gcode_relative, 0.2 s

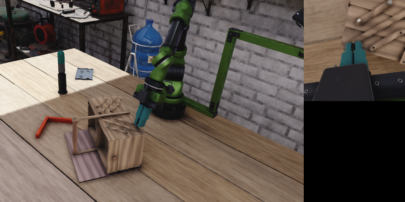R 399 146 183, 35 -2 -94, -1 -100 2, 6. Camera 1016 626 708, -71 -51 -49, -63 77 12

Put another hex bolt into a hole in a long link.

G91 G1 X-0.1 Y-0.2 Z-1.6 A0.0 B0.0 C0.0 S0.2
